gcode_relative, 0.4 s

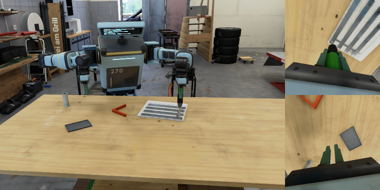R 428 -299 183, 0 0 -100, 100 -9 0, 14. L 634 266 170, 0 0 -100, -97 23 0, 33. Base. Camera 1881 -287 681, -91 23 -35, 25 97 -2

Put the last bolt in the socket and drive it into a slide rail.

T2 G91 G1 X-0.1 Y-0.1 Z-1.1 A0.0 B0.0 C0.0 S0.1
